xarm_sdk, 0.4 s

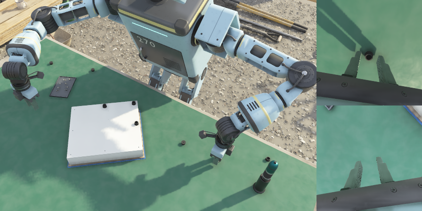R 565 -364 868, 0 0 -100, 0 100 0, 32. L 299 439 783, 0 0 -100, -100 0 0, 36. Base. Camera 937 558 1819, -54 -36 -76, -55 83 0
right.set_servo_cartesian([564.8, -363.8, 868.0, -179.8, 0.3, 180.0])
right.set_gripper_position(249)
left.set_servo_cartesian([298.5, 438.6, 783.2, 179.9, -0.1, -89.8])
left.set_gripper_position(275)
base.move(0.0, 0.0, 0.0)

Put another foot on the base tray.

right.set_servo_cartesian([564.7, -363.8, 868.0, -179.8, 0.3, 180.0])
left.set_servo_cartesian([298.0, 438.3, 774.1, 179.9, -0.1, -89.8])
base.move(-0.3, 0.2, 0.0)
